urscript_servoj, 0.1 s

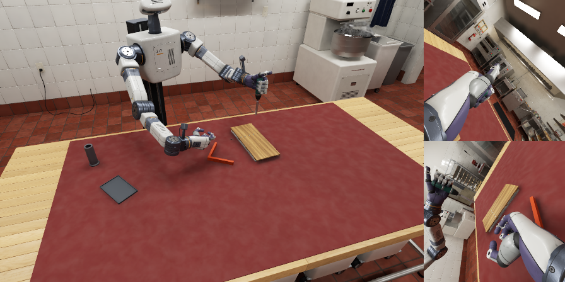R joints 52 17 -7 36 92 -95 8, 638 -168 119, -52 85 -8, 82 48 -30, 8, tips 17 31 106, 18 64 107, 6 43 74, -10 40 66, -22 39 59. L joints 55 19 -44 82 -8 -30 140, 783 45 334, 60 -80 5, -79 -60 -7, 0, tips 66 -95 79, 22 -44 77, 5 -41 75, -11 -39 74, -29 -45 76. Torso joints 629. Base. Camera 1396 -901 833, -56 57 -59, 72 70 0
servoj([0.9014, 0.3047, -0.1187, 0.6272, 1.6017, -1.6551, 0.1442]) # right
rq_move(234) # right
set_thumb([0.017, 0.031, 0.106]) # right
set_index([0.018, 0.064, 0.107]) # right
set_middle([0.006, 0.043, 0.074]) # right
set_ring([-0.010, 0.040, 0.066]) # right
set_little([-0.022, 0.039, 0.059]) # right
servoj([0.9607, 0.3300, -0.7663, 1.4244, -0.1479, -0.5186, 2.4512]) # left
rq_move(255) # left
set_thumb([0.066, -0.095, 0.079]) # left
set_index([0.022, -0.044, 0.077]) # left
set_middle([0.005, -0.041, 0.075]) # left
set_ring([-0.011, -0.039, 0.074]) # left
set_little([-0.029, -0.045, 0.076]) # left
set_torso([0.629])
set_base([0.000, 0.000, 0.0000])

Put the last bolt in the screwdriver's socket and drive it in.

servoj([0.8373, 0.3015, -0.1366, 0.7928, 1.5510, -1.5659, 0.2101]) # right
rq_move(232) # right
set_thumb([0.017, 0.030, 0.106]) # right
set_little([-0.021, 0.039, 0.060]) # right
servoj([0.9655, 0.3338, -0.7721, 1.4281, -0.1391, -0.5255, 2.4465]) # left
set_thumb([0.064, -0.096, 0.080]) # left
set_index([0.022, -0.045, 0.073]) # left
set_middle([0.005, -0.043, 0.071]) # left
set_ring([-0.011, -0.040, 0.071]) # left
set_little([-0.029, -0.045, 0.075]) # left
set_base([0.000, 0.000, 0.0003])
